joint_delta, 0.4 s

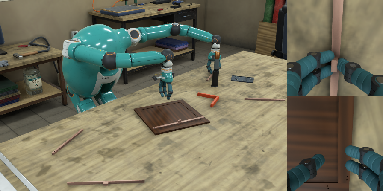R joints 117 24 -71 61 -93 92 80, 583 45 70, 0 0 -100, -95 32 0, 29, tips 0 -23 146, 12 22 146, -12 22 147. L joints 67 96 -56 55 -74 78 -3, 455 682 17, 0 0 -100, 94 33 0, 2, tips 0 10 145, 12 -9 146, -12 -9 146. Torso joints 358. Base. Camera 1701 -1177 813, -67 62 -41, 69 73 -1

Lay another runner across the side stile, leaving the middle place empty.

R498514502518502503505501t500500500i500499500m500500500 L517523509525496527516498t500486493i500512495m500513494
